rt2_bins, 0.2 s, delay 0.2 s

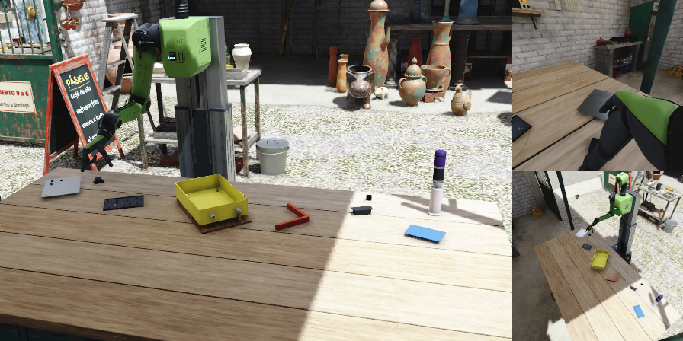R 455 -249 828, 44 39 -81, 66 -75 -1, 70, tips 15 -12 123, 16 103 125, 6 43 74, -10 40 66. Base. Camera 2185 1025 1590, -88 -29 -37, -30 95 -3

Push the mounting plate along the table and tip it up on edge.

0 128 128 141 128 128 128 69 128 128 128 128 128 128 128 128 128 128 128 128 128 128 128
